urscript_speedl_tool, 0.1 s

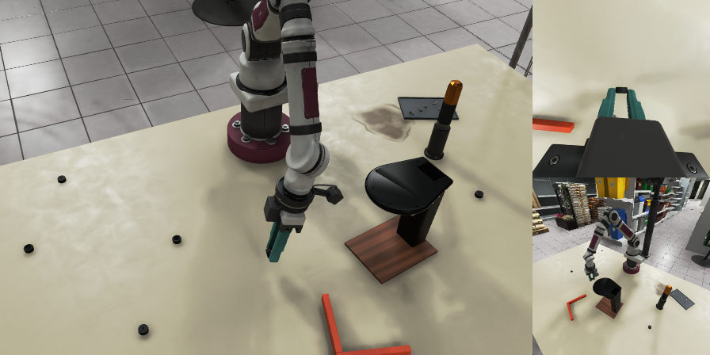R 32 819 646, -20 98 -4, -16 0 99, 18. Camera 871, 2 69 72, 100 -2 0

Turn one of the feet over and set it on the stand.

speedl(in_tool([-0.103, -0.043, -0.179, 0.01, -0.98, 0.08]), a=5)
rq_move(211)
